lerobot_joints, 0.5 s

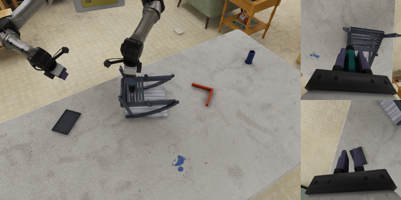R joints 74 46 -75 86 103 -95 85, 538 -257 260, -28 28 -92, 70 71 0, 16. L joints 95 5 -106 42 -66 80 -71, 690 51 300, -5 -16 -98, -97 25 1, 30. Torso joints 379. Base. Camera 1458 -31 1064, -62 14 -77, 25 97 -2
{"right_j1.pos": 74.3, "right_j2.pos": 46.2, "right_j3.pos": -75.0, "right_j4.pos": 86.5, "right_j5.pos": 102.6, "right_j6.pos": -95.4, "right_j7.pos": 84.9, "right_grip.pos": 17, "left_j1.pos": 94.8, "left_j2.pos": 5.3, "left_j3.pos": -106.1, "left_j4.pos": 41.7, "left_j5.pos": -66.0, "left_j6.pos": 80.3, "left_j7.pos": -71.0, "left_grip.pos": 32, "t1.pos": 379.1, "forward.pos": 0.0, "left.pos": 0.0, "turn_left.pos": 0.0}

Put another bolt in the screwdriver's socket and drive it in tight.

{"right_j1.pos": 74.3, "right_j2.pos": 46.2, "right_j3.pos": -75.0, "right_j4.pos": 86.6, "right_j5.pos": 102.6, "right_j6.pos": -95.4, "right_j7.pos": 85.0, "right_grip.pos": 17, "left_j1.pos": 94.9, "left_j2.pos": 5.2, "left_j3.pos": -106.2, "left_j4.pos": 41.7, "left_j5.pos": -66.0, "left_j6.pos": 80.4, "left_j7.pos": -71.0, "left_grip.pos": 0, "t1.pos": 379.0, "forward.pos": 0.0, "left.pos": 0.0, "turn_left.pos": 0.0}
